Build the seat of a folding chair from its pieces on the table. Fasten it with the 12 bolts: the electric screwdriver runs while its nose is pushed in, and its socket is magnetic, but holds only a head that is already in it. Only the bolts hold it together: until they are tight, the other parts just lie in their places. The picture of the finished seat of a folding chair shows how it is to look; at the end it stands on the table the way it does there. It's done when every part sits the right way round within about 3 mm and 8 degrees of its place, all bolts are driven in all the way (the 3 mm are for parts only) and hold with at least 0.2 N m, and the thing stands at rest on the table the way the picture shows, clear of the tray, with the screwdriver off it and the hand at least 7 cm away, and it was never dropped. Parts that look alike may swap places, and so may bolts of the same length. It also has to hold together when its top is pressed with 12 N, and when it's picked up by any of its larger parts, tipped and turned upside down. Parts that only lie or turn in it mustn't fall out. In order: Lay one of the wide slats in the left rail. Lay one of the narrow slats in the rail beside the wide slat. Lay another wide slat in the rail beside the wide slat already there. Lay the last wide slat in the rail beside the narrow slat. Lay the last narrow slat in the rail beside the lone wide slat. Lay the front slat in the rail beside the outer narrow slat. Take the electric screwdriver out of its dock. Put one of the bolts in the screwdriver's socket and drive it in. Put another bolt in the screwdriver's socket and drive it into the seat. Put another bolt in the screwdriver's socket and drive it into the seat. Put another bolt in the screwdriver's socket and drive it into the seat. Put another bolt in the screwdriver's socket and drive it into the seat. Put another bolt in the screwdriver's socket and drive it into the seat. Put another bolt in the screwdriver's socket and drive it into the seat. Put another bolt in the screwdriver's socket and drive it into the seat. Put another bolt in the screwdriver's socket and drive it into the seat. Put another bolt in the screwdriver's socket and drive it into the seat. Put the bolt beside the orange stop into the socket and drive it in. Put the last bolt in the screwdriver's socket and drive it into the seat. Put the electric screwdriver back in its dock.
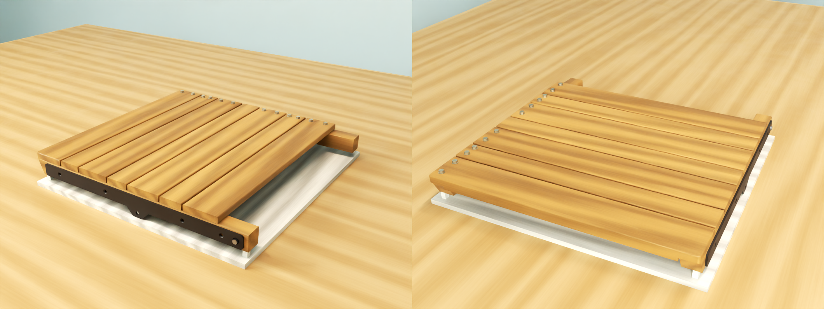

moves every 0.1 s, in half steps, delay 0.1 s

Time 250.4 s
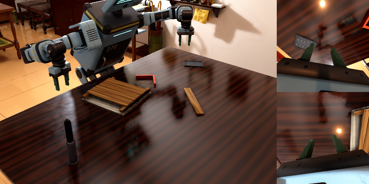C530 R393684577499600500553500585058e337655624 L575681727501600500400501494054e564641801

B500470500
B500473500
B500476500
B500479500
B500482500
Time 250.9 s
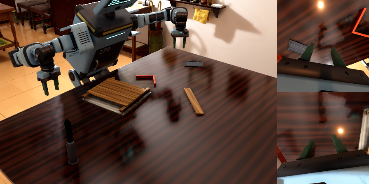C530 R384684567499600500553500585058e329655615 L566681717501600500400501495054e557641792

B500486500
B500490500
B500493501
hold
hold
